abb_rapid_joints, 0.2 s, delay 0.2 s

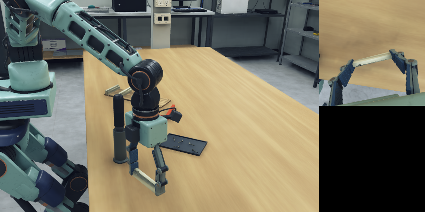R joints 81 54 41 84 -39 57 -56, 359 -470 824, 1 0 -100, 45 -89 0, 100. Torso joints 304. Base. Camera 230 -1149 1330, 21 89 -40, 97 -22 2
MoveAbsJ [81.1,53.8,41.3,84.2,-39.4,56.8,-56.3], vmax, fine, tool0;
g_MoveTo 99.7;
Set_torso [304.3];
Set_base [0.0,0.0,0.0];

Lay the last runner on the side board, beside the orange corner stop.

MoveAbsJ [70.4,51.9,39.2,85.4,-36.6,56.2,-38.3], vmax, fine, tool0;
g_MoveTo 91.8;
Set_base [0.0,0.1,0.0];
